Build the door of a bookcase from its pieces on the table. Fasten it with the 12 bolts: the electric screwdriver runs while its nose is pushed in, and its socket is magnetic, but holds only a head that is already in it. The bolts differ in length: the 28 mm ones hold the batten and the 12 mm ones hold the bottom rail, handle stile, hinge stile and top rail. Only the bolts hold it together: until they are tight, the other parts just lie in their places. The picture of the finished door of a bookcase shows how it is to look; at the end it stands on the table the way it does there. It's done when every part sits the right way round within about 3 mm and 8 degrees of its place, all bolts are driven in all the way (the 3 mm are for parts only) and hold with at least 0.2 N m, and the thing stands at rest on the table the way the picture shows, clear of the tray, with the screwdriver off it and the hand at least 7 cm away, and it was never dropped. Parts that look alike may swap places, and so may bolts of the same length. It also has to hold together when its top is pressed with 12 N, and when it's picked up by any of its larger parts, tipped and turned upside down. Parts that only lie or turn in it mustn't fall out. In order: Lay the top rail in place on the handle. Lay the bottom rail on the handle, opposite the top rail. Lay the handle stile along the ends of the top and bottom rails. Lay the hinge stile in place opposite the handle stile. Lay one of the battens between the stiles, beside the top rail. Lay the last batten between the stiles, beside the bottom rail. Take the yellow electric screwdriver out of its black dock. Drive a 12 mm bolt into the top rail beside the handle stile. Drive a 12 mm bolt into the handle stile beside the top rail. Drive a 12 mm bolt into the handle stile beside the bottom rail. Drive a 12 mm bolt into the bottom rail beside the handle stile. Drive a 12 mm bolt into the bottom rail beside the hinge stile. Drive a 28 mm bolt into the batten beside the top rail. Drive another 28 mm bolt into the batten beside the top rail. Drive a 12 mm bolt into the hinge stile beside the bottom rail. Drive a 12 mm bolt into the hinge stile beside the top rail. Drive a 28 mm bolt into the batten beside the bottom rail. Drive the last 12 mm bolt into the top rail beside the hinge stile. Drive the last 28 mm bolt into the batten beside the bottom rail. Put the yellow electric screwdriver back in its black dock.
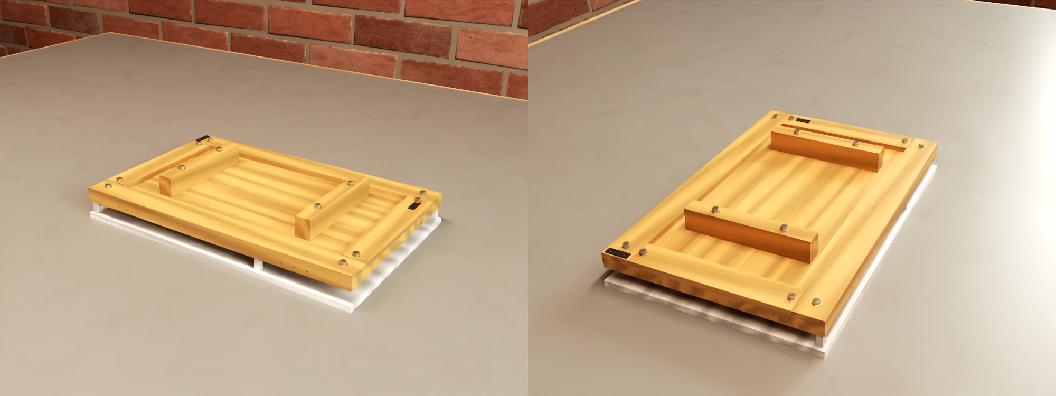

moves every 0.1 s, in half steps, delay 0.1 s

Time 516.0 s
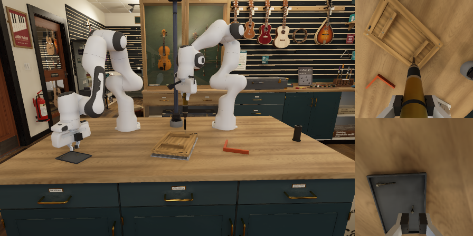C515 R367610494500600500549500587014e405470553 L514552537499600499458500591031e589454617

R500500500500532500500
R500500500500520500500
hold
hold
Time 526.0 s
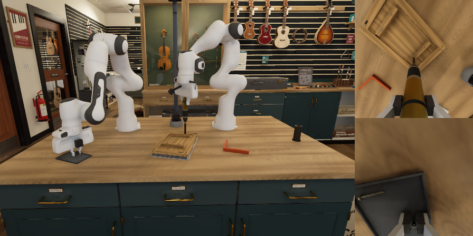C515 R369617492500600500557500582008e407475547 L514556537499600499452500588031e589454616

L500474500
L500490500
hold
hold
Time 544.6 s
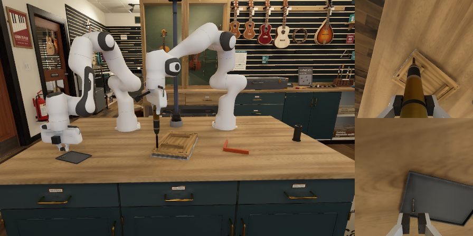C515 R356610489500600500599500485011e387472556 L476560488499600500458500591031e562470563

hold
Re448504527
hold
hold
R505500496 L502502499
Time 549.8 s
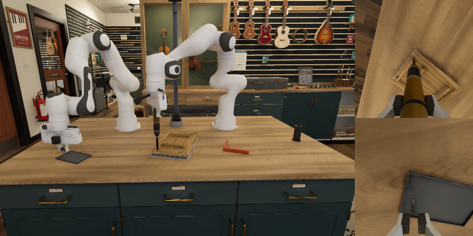C515 R356610489500600500599500484011e380472559 L476564488499600500458500591031e561471562

R499504498500500500497
R498514494 L500510500
R498524492500500500506
R498528492 L500512500
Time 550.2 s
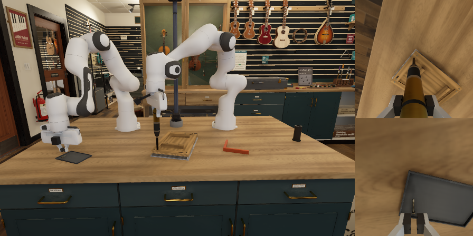C515 R356612488500600500599500484007e379474557 L476564488499600500458500591031e561471562

R498524494
R499518498
R499512498
R500508500
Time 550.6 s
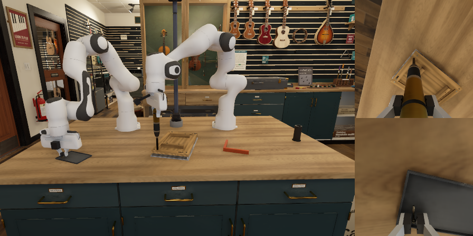C515 R355616487500600500599500484007e378477555 L476564488499600500458500591031e561471562

hold
hold
hold
L503510501
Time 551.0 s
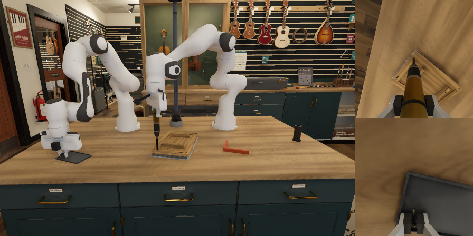C515 R355617487500600500599500484007e378477555 L476564488499600500458500591031e561471562

hold
Re482504510
L500510500
R498502501 L500510500
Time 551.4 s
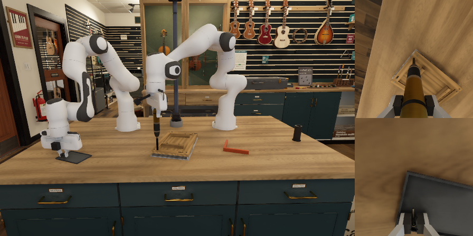C515 R355617487500600500599500484007e376477556 L476564488499600500458500591031e561471562

hold
R500502500 L502510499498494501500
R500502500 L502508499500488500500
L502484499500488500500
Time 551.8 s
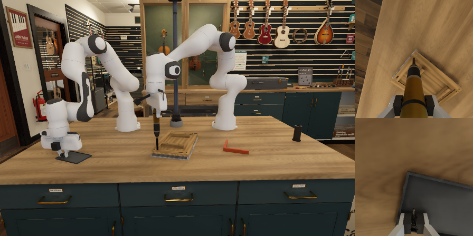C515 R355617487500600500599500484007e375478556 L476564488499600500456500590031e561471562

R500500500500500500493 L502452499
R500500500 L501446502
L498460501
L500484500500500500500
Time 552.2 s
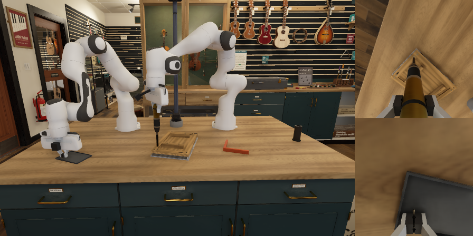C515 R355617487500600500599500484002e375478556 L476556489499600500452500588031e562469565

hold
hold
hold
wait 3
Re482504510
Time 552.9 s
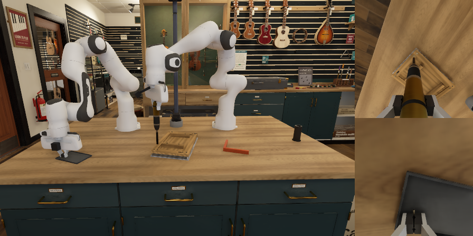C515 R355617487500600500599500484002e375478556 L476555488499600500452500588031e562469565

hold
hold
L500498500
hold
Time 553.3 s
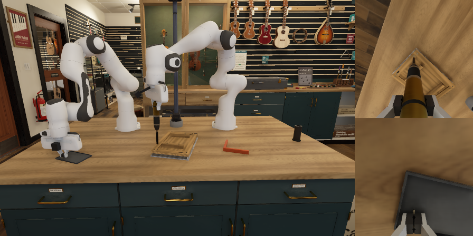C515 R355617487500600500599500484002e373478557 L476555488499600500452500588031e562469565

hold
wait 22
R502496499 L499496503
R505482503501506497500 L488488514
R512464505504518492500 L472476530500502500500
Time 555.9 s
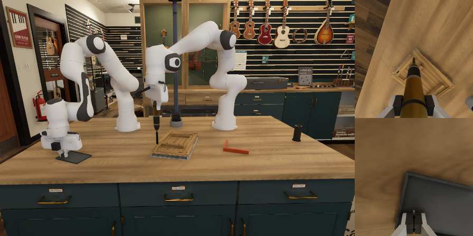C515 R356615488501600500598499481002e374477558 L474554490499600500452499588031e562469565

R529454512508542485500 L454460548
R549454516514566479500 L445450559500504500500
R560458519522580476500 L439442567500504500500
R565464519528586474500 L441440567500504500500
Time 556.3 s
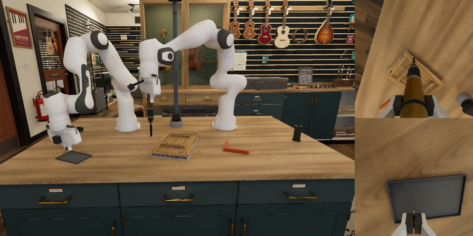C515 R367606491518598507575491435002e378471564 L463543503499600500454500589031e560467570

R567468521534586475500 L441438567500504500500
R570472522539584477500 L441436565500506500500
R570474522544582480500 L445442557
R568476523546580481500 L452452549500504500500
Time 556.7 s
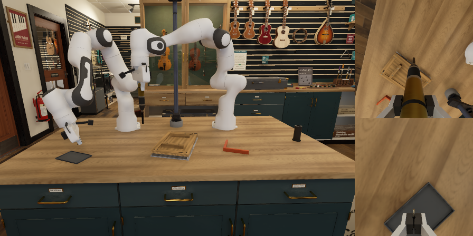C515 R381600496540590515520508402002e383467566 L451531516499600499457500590031e557467573

R569480524551578482500 L463468535
R571482526558576484500 L472482524
R573482525563572486500 L486500509
R573482525565568488500 L496508501
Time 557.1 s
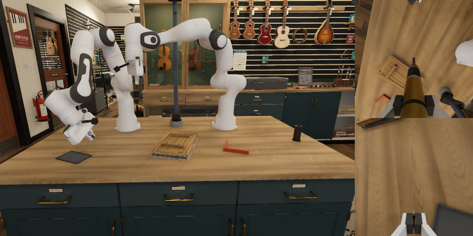C515 R395596500558579522475543413002e386466566 L446528521499600500458500591031e554468574

R571484526568564489500
R571486526572562490500 L501502497
R573486525577558490500
R573484525580552494500
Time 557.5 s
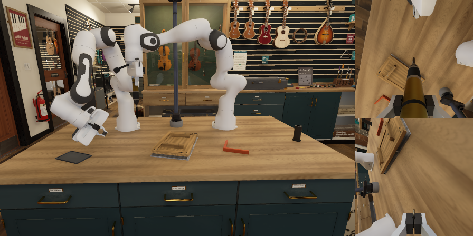C515 R410593506575560528449579466002e387467564 L446529520499600500458500591031e554468574

R570484524582546495500
R572484523584542494500
R570486524587538496500
R569486524589534497500
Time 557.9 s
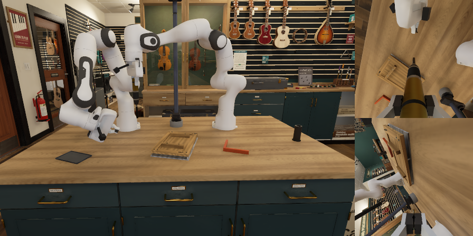C515 R427589511587536533452576544002e387469560 L446529520499600500458500591031e554468573

R568486523592528498500
R568484523592522498500
R563484520585514498500
R556486518575510499500
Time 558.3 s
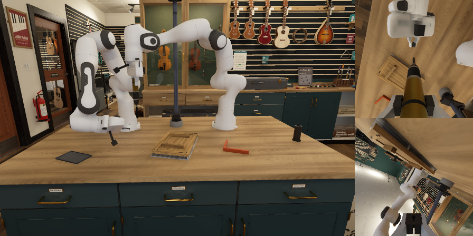C515 R441585516593512536462530588002e388473554 L446529520499600500458500591031e554468574

R545490515561506500500
R533492513547504498500
R519494509531502499500
R510496505516500499500
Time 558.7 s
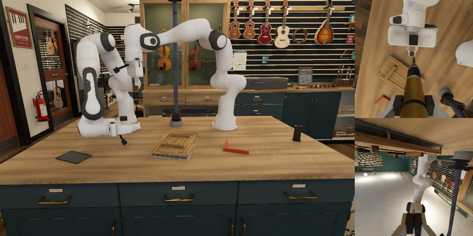C515 R447584518593501536464503593002e388476551 L446529520499600500458500591031e554468574

R503498501506500500500
hold
R500500500
hold
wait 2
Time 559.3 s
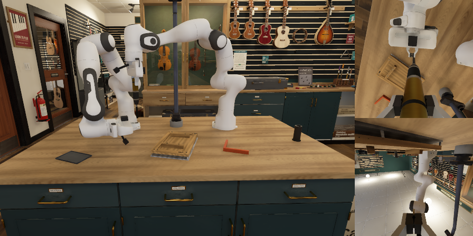C515 R448583518593500536464500593002e388476551 L446529520499600500458500591031e554468574

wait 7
L501500497
L503508491
L506514486
L505516488
L501512496
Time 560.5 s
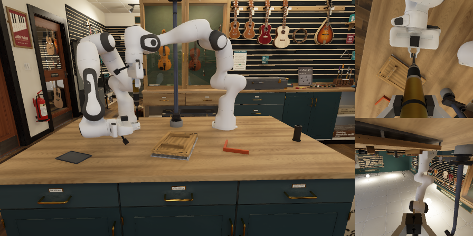C515 R448583518593500536464500593002e388476551 L447532518499600500458500591031e554469573

L500510500
L500506500
hold
R500498500 L500500500
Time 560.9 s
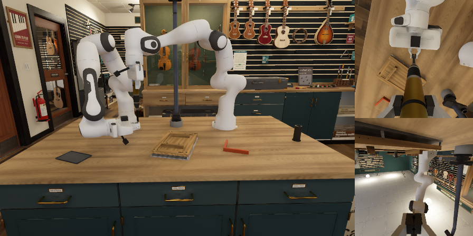C515 R448583518593500536464500593002e388476550 L447533518499600500458500591031e554469572

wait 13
L500498500
L502496499
hold
L502500499
L500502500
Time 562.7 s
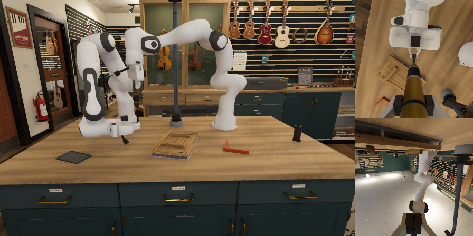C515 R448583518593500536464500593002e388476551 L447533518499600500458500591031e554469573

hold
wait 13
L500506500
L500514500
L500516500
